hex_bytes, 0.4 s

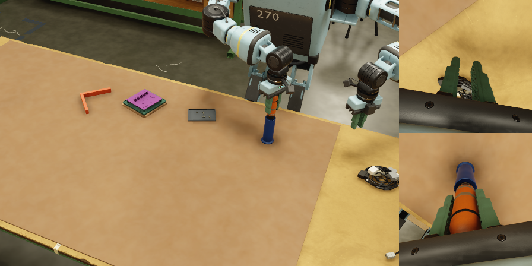R 281 1005 1361, 0 100 0, -79 0 -62, 31. L 581 1027 1297, -1 100 0, 93 1 36, 18. Base. Camera 1161, 1 64 77, 100 -2 0

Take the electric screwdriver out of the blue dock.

7F08045BA800800800FFF800800800800800800D60800800800
